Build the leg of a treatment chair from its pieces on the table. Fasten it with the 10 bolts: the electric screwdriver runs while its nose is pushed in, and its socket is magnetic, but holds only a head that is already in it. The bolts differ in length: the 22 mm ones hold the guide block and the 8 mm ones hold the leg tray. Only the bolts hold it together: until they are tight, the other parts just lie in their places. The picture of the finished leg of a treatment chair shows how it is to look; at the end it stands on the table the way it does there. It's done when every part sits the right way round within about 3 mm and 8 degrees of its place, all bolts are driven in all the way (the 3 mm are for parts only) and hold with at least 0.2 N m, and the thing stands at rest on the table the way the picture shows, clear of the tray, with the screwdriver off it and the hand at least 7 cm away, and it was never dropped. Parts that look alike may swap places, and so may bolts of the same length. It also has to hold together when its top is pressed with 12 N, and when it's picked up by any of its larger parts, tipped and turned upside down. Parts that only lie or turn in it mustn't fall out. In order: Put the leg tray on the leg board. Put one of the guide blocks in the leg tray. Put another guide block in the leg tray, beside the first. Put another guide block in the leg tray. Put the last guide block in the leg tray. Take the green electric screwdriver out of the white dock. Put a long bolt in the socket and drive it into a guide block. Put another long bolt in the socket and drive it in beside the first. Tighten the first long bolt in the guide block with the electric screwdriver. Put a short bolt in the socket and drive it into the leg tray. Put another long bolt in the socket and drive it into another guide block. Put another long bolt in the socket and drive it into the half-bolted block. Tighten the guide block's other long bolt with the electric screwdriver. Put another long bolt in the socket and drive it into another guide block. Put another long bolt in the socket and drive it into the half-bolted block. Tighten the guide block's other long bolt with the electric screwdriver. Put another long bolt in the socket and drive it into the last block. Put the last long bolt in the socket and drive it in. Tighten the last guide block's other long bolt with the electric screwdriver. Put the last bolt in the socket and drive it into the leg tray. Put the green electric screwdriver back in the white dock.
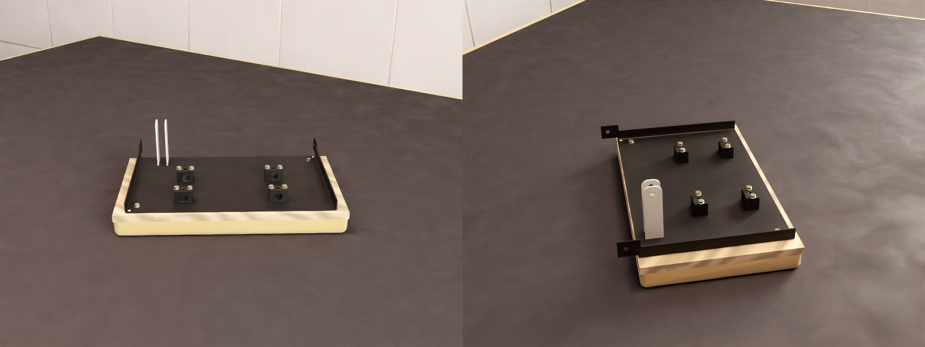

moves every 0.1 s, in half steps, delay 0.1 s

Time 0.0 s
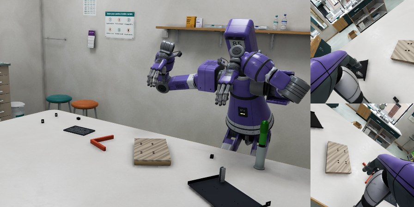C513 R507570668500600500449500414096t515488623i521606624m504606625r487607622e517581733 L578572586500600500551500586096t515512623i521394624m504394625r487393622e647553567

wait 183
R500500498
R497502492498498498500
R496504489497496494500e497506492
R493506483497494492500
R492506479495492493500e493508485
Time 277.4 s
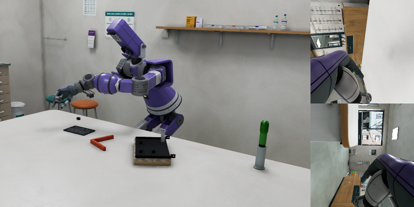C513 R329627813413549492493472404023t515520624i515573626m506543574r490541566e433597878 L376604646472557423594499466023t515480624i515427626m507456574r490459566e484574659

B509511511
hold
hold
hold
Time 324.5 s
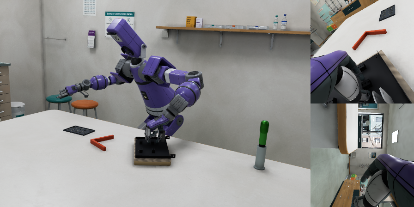C513 R328627807414549490495472404023t515520624i515573626m506543574r490541566e432597873 L503628603496600501599504514015t515474625i515432625m506456572r490460566e556564668

L500460500
L500442498m500500501
L502430498
L502424498
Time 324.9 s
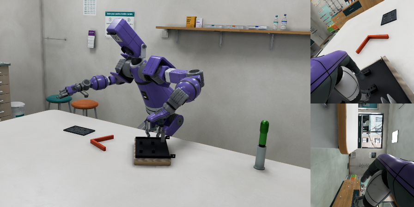C513 R328627807414549490495472404023t515520624i515573626m506543574r490541566e432597873 L503618603496600501599504514015t515475625i515432625m507456574r490460566e557561669

L502426502e505496503
L502442502
L502462502
L500480500
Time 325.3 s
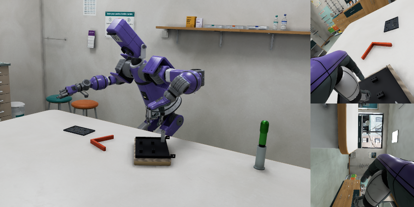C513 R328627807414549490495472404023t515520624i515573626m506543574r490541566e432597873 L503606603496600501599504514015t515475625i515432625m507456574r490460566e558560670

hold
hold
L500500500
hold
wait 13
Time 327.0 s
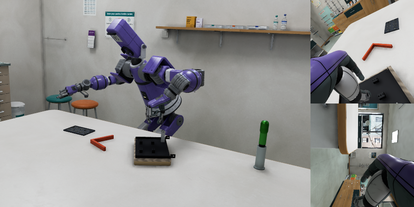C513 R328627807414549490495472404023t515520624i515573626m506543574r490541566e432597873 L503604603496600501599504514015t515475625i515432625m507456574r490460566e558560670

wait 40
L501500496498500500500
L500496488492500499500
L497496470480498499500
L497496444465496500500
L497502423455494500500
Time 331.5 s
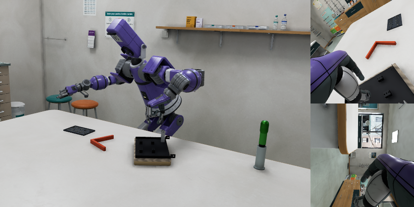C513 R328627807414549490495471404023t515520624i515573626m506543574r490541566e432597873 L503604596496599488599506514015t515475625i515432625m507456574r490460566e558561670

L495510410449494499500
L495518401445494497500
L495524397445494497500
L494530395447494497500
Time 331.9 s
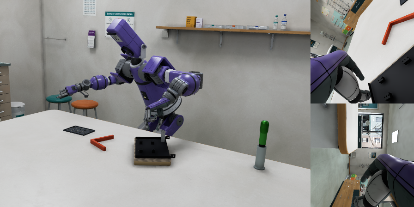C513 R328627807414549490495472404023t515520624i515573626m506543574r490541566e432597873 L502607575498588453598510515015t515475625i515432625m507456574r490460566e554565667

L495536399449494497500
L494544406449494497500
L493554412451494496500
L495560426459494495500
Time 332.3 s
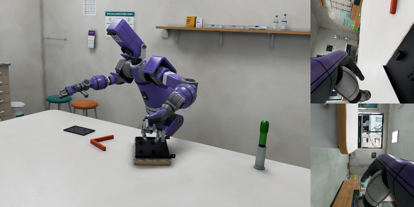C513 R328627807414549490495472404023t515520624i515573626m506543574r490541566e432597873 L500614555501568427598514515015t515475625i515432625m507456574r490460566e546577662

L498562443469494497500
L500552464481496497500
L501540482489498498500
L499522492
